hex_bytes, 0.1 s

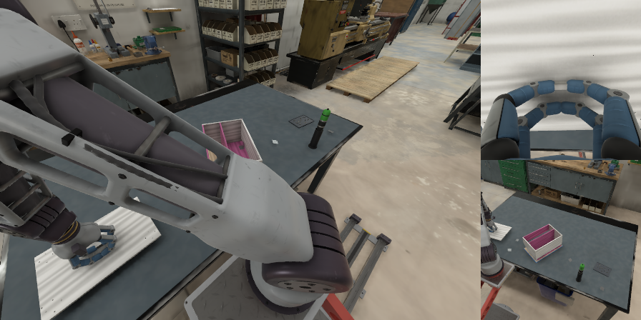R -439 578 159, 0 100 0, 71 0 70, 12, tips 18 -14 131, 18 15 131, -18 6 130, -18 -6 130. Base. Camera 617, 0 72 70, 100 0 0

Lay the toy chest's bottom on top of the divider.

800812779800800800FFF800800800800800800800800800800800800800800800
